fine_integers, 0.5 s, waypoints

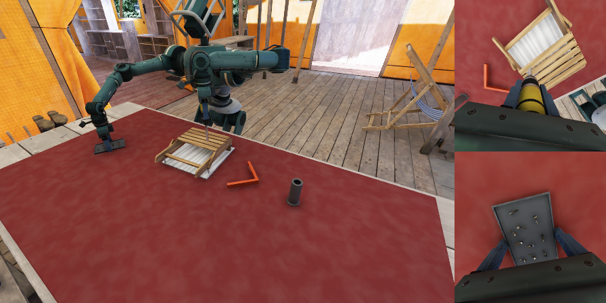R 594 -247 12, 1 -1 -100, -50 -86 0, 96. L 400 289 243, 0 -1 -100, -71 -71 1, 34. Base. Camera 992 813 598, -67 -47 -57, -56 83 -2
59376,-24740,1230,30274,-8187,141,9589,39984,28889,24305,28955,-12021,-23,3419,0,0,0

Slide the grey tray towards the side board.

54510,-19972,1226,30347,-8122,-3,8000,39924,28914,24413,28987,-12037,1,0,-1,15,1
